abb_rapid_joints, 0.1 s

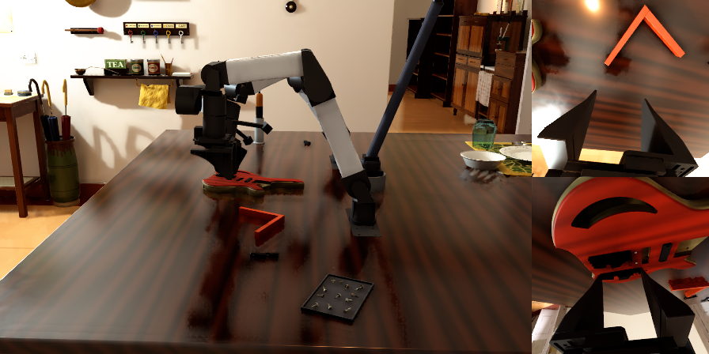R joints 36 39 69 51 76 -31, 445 7 814, 15 41 -90, -94 35 0, 63. L joints 1 24 74 81 91 0, 400 297 889, 3 2 -100, 1 100 2, 75. Camera 263 1599 1262, 4 -96 -28, -100 -4 1
T_ROB_R: MoveAbsJ [36.3,38.7,68.6,51.0,76.0,-30.7], vmax, fine, tool0;
T_ROB_R: g_MoveTo 62.8;
T_ROB_L: MoveAbsJ [1.0,23.9,73.6,81.0,91.1,0.4], vmax, fine, tool0;
T_ROB_L: g_MoveTo 75.0;

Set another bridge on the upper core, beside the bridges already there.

T_ROB_R: MoveAbsJ [36.1,38.7,68.6,50.7,75.6,-31.3], vmax, fine, tool0;
T_ROB_R: g_MoveTo 61.0;
